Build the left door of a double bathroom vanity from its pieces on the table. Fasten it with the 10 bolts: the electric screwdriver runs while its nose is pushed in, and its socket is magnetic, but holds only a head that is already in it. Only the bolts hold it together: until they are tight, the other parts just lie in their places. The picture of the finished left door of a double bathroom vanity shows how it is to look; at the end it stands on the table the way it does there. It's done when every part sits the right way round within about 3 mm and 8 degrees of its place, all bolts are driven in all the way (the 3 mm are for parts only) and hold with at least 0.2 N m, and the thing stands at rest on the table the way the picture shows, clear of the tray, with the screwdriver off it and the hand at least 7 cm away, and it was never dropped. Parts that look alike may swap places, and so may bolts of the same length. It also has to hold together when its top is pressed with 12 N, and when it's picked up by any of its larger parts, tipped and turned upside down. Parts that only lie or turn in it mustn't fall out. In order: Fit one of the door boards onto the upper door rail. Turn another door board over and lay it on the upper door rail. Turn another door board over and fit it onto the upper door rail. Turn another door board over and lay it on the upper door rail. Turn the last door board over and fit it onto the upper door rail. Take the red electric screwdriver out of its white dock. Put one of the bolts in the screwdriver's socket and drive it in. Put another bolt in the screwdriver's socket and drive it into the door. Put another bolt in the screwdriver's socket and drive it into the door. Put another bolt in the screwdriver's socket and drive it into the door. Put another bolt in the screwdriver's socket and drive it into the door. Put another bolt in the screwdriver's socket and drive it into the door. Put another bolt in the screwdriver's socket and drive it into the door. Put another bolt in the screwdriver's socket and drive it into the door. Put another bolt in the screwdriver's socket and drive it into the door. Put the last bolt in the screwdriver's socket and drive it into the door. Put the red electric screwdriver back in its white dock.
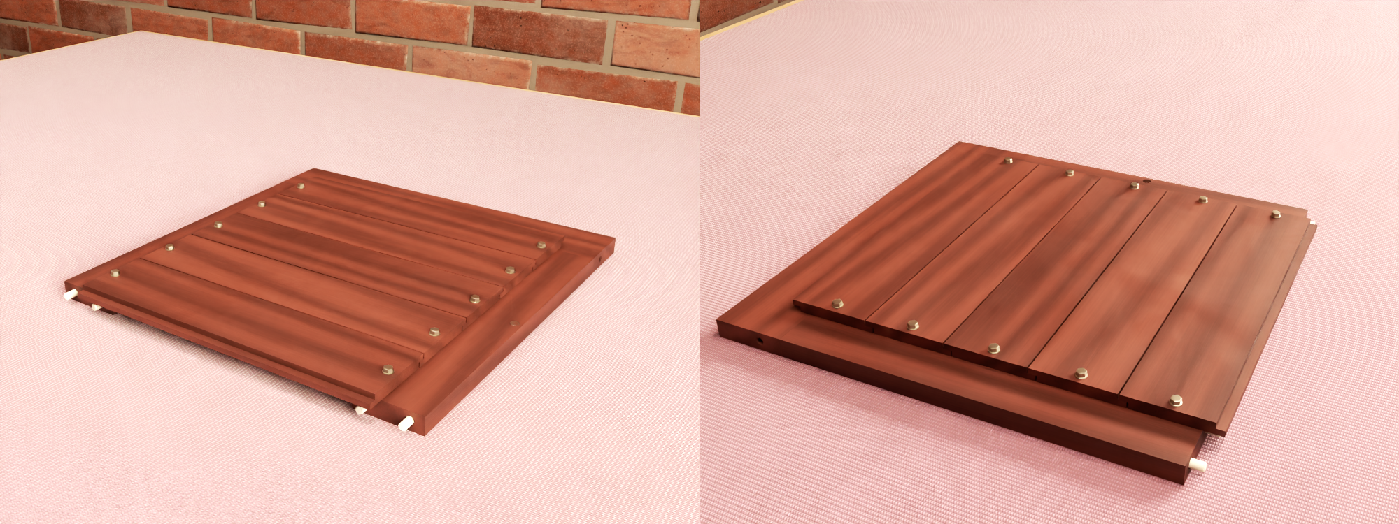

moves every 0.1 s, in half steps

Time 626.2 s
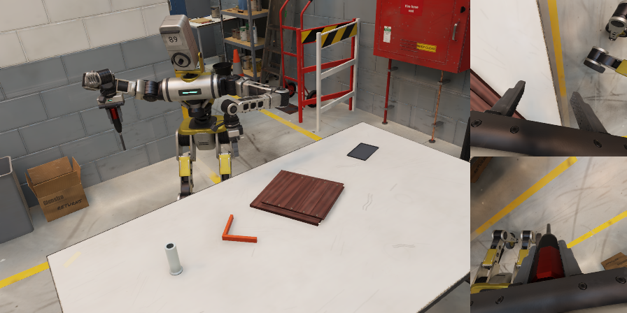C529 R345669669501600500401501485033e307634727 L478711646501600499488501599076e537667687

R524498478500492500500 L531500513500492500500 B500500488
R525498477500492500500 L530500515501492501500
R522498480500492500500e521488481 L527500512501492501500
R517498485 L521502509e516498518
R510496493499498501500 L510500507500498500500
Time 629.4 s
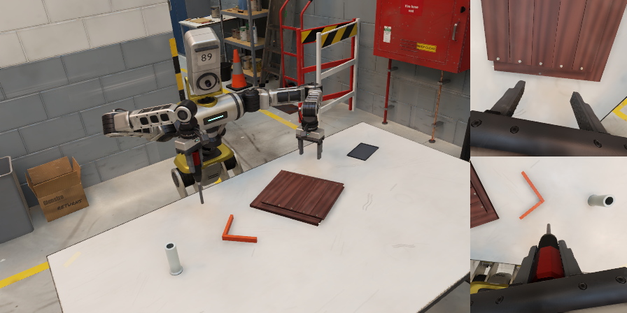C529 R448670544500600499439500421033e380629567 L560712620500600500423500563076e576666690

R463496504500510500500 L485498469499508499500 B507500507
R463496504500508500500 L485498469499508499500
R472498503500506500500 L488498478500506500500
R483498500 L494500486500504500500
R493498499 L497502492
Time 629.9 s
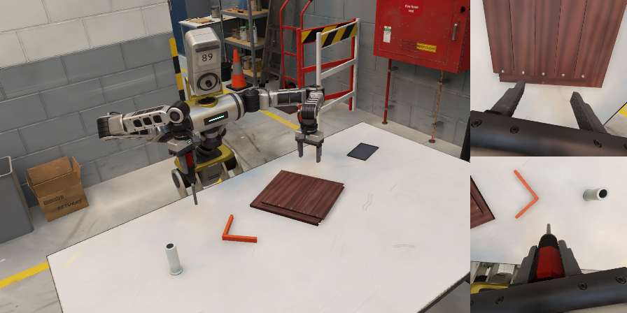C529 R442670544500600500435500424033e375632566 L558712613500600500426500567076e577667682

hold
R499498501500502500500
hold
hold
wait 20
R496498493
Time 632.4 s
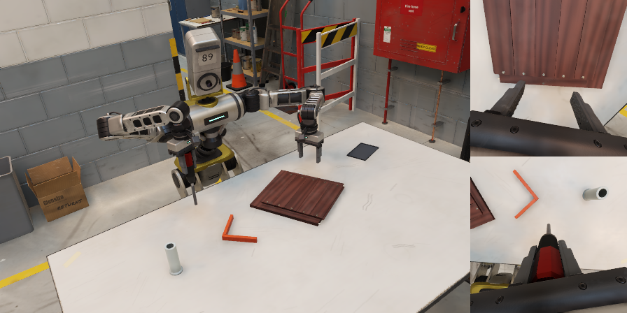C529 R442670544500600500435500424033e375632566 L558712613500600500426500567076e577667682

R491496480
R479496458
R472498437
R463500420
R458500410
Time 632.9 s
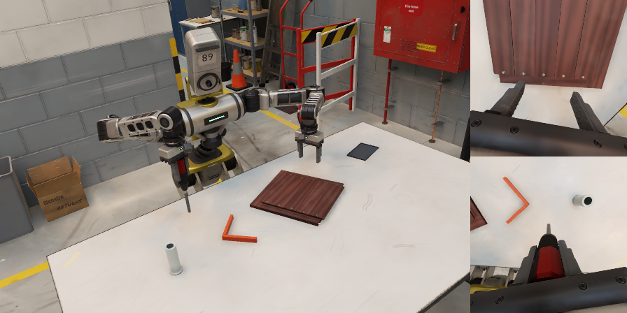C529 R435669530501600500435500424033e375634565 L558712613500600500426500567076e577667682

R457500406
R458500405
R460504409e532498487
R464508419
R475512440
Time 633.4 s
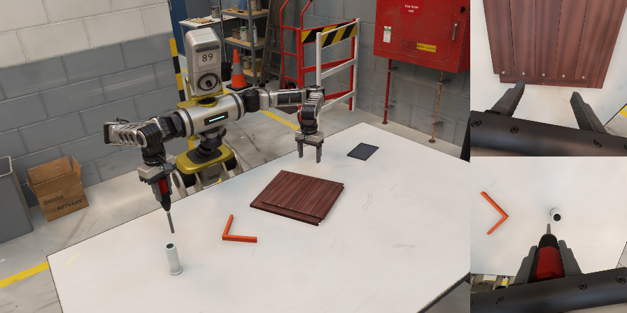C529 R424671506501600500435501424033e382636561 L558712613500600500426500567076e577667682

R485516461
R494514480
R500512494
hold
hold
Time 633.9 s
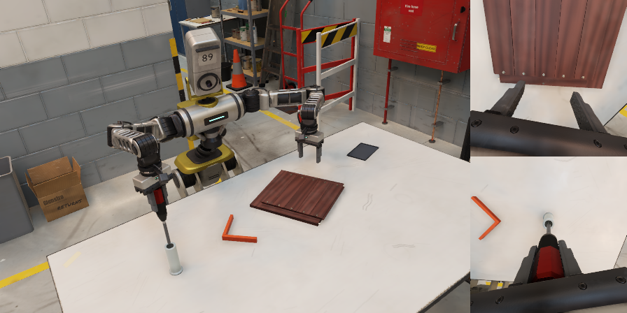C529 R422675500500600500435500424033e384637560 L558712613500600500426500567076e577667682

hold
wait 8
R500502500
R500506500
R500516500
R499526501
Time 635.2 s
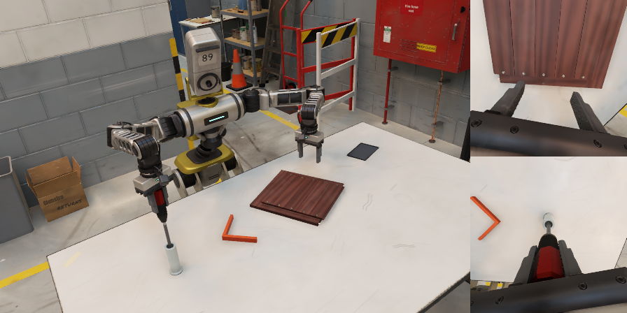C529 R422677500500600500435500424033e383638559 L558712613500600500426500567076e577667682

R499540501
R499552501
R500562500
R501564499
R501562499
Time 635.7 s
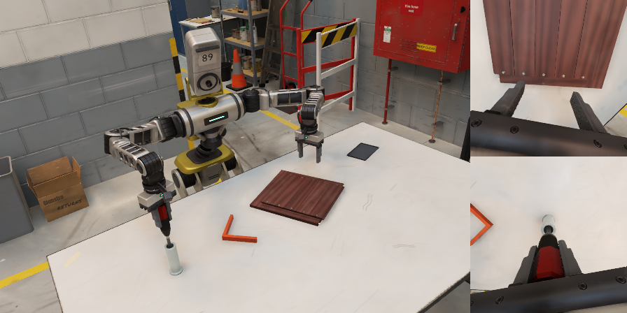C529 R422692500500600500435500424033e380644559 L558712613500600500426500567076e577667682

R500554500
R500542500
R500532500e499504499
R499520501
R500510503
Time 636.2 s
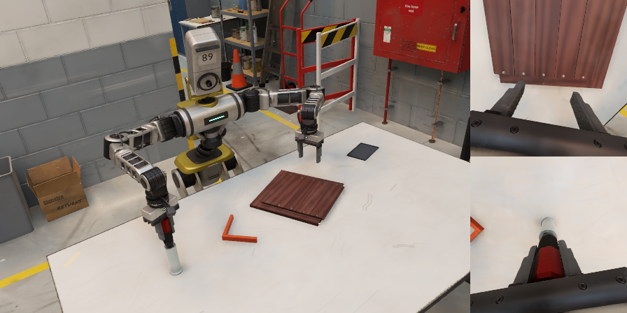C529 R422704500500600500435500424033e378648558 L558712613500600500426500567076e577667682

R501506501
hold
R500498500
R500498500
hold
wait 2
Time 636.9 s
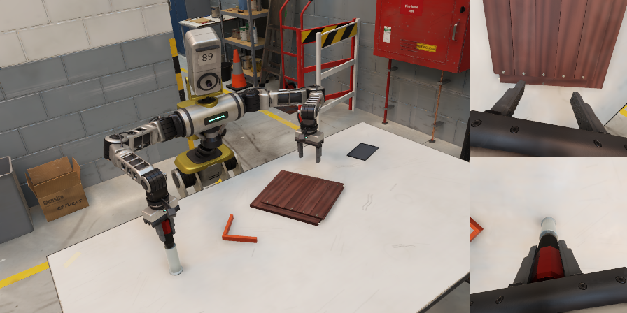C529 R422705500500600500435500424033e378648558 L558712613500600500426500567076e577667682

R500500500500500500527
hold
hold
hold
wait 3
R500494500
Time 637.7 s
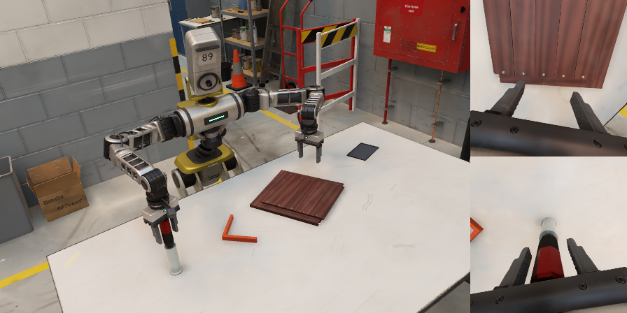C529 R422705500500600500435500424060e378648558 L558712613500600500426500567076e577667682

R500484500
R500466500
R501452501
R503436500
R501424499
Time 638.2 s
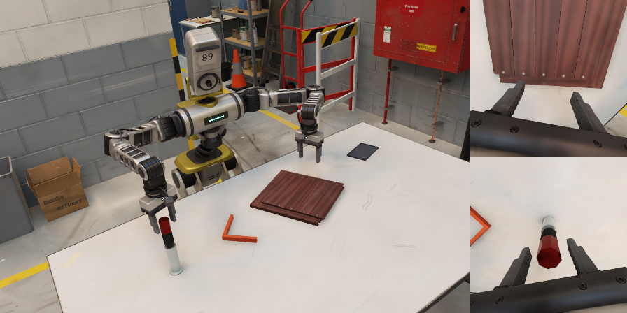C529 R422692500500600500435500424060e379645559 L558712613500600500426500567076e577667682

R502426510
R505436524
R508454547
R510470568
R510482573e461492523
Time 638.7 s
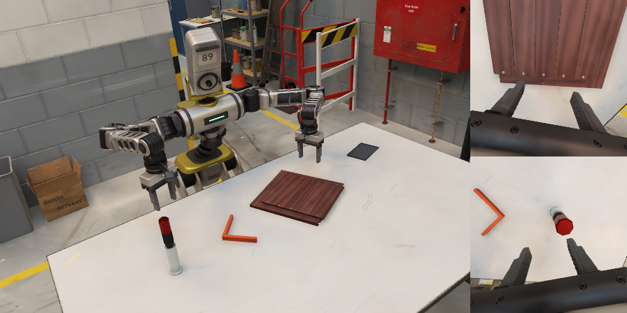C529 R424679512500600499435500424060e376640562 L558712613500600500426500567076e577667682

R510490571
R508496555
R504500534
R502500516
R500500506
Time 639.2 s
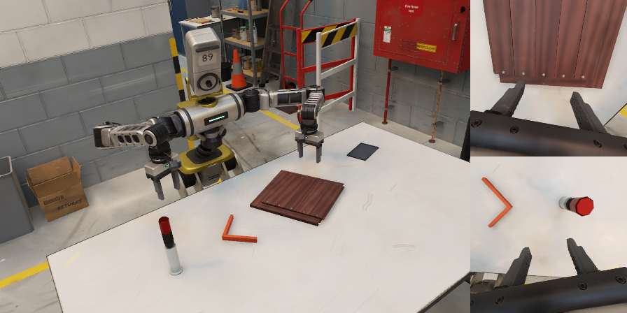C529 R425678522500600500435500424060e370640566 L558712613500600500426500567076e577667682

hold
hold
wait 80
L503498506500498500500
L509496514500494500500
L518492531500486500500
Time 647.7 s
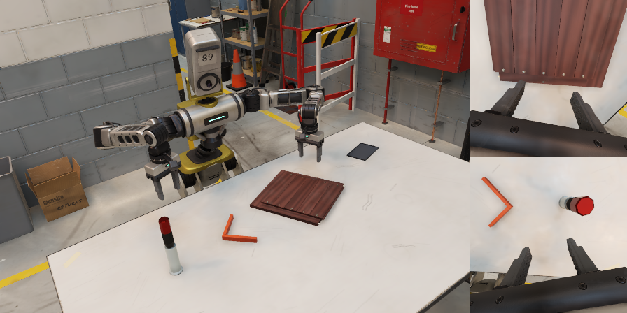C529 R425678522500600500435500424060e370640566 L559711615500600500425500566076e577667684

L529488550500480500500
L541484567500472500500
L550484578500466500500
L554484585500464500500
L554486588501464501500
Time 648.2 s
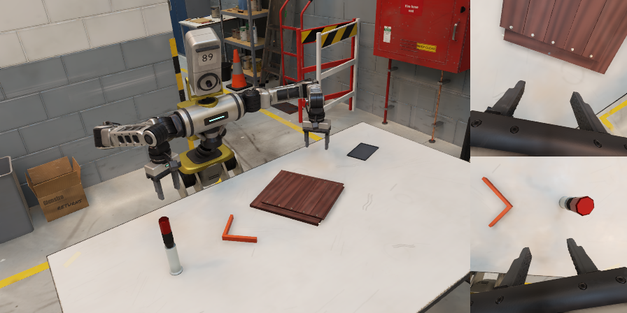C529 R425678522500600500435500424060e370640566 L570707633500600500410501543076e574665704

L556486586501464501500
L557490588500462500500
L551492582501464499500
L544496573501470499500
L532498553500478500500
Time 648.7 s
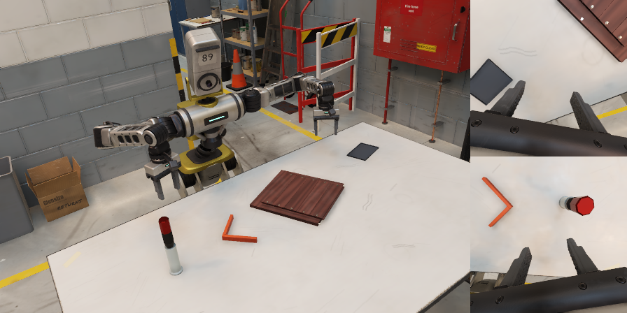C529 R425678522500600500435500424060e370640566 L585705656500600500401500511076e564663724

L522498535500486500500
L512500517
L504500504501498499500
hold
hold
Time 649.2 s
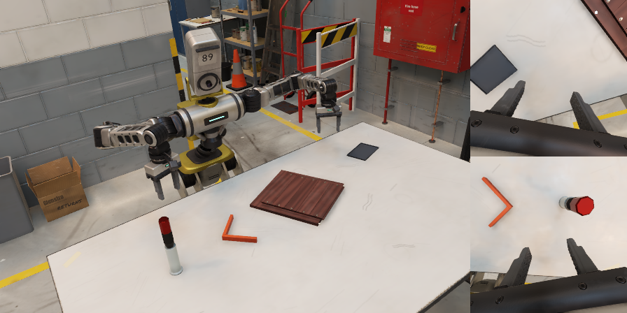C529 R425678522500600500435500424060e370640566 L588704660501600500400501504076e562663727

hold
hold
hold
hold
hold
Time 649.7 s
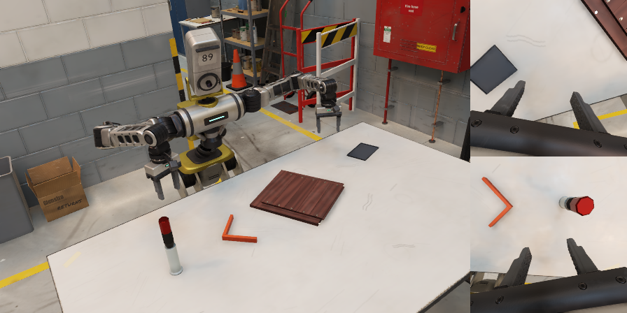C529 R425678522500600500435500424060e370640566 L588704660501600500400501504076e562663727

hold
hold
hold
hold
hold
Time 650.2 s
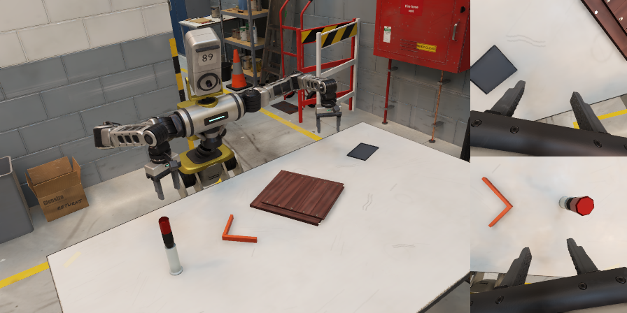C529 R425678522500600500435500424060e370640566 L588704660501600500400501504076e562663727

done
